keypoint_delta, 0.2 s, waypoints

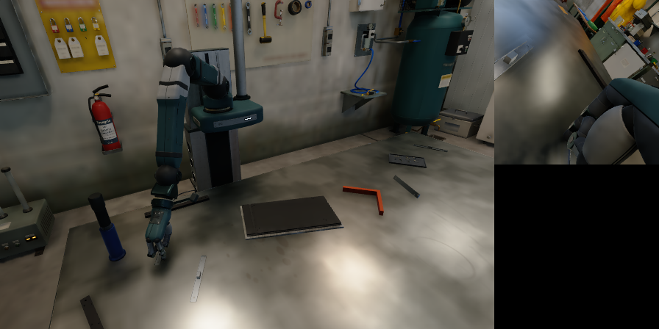R -279 588 566, -3 99 -13, -22 -14 -97, 0, tips 21 44 80, 17 47 124, 6 44 74. Base. Camera 600, -2 47 88, 100 5 0

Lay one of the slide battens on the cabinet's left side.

R477501499499500500498500500t500500501i499507502m500500500
